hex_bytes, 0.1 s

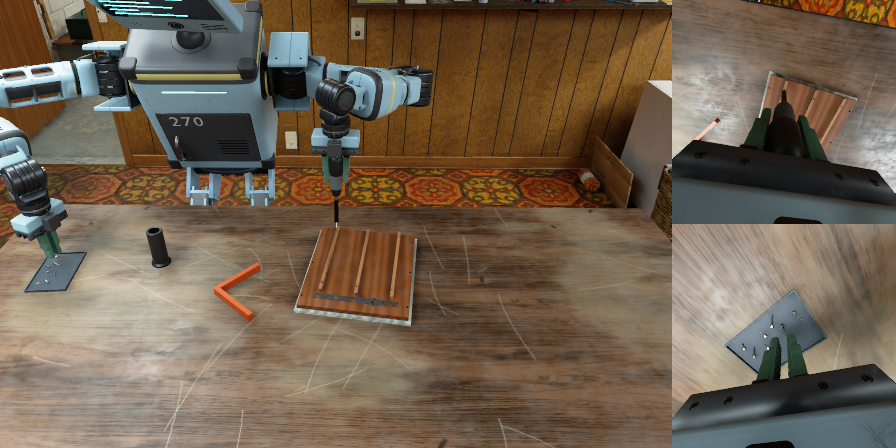R -702 778 1026, 0 100 0, 37 0 93, 10. L -2 635 1138, 0 100 1, 99 0 -11, 36. Base. Camera 1587, 0 56 83, 100 0 0

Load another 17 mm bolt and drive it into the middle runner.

800800800800800800E7A800800800800800800FFB800800800
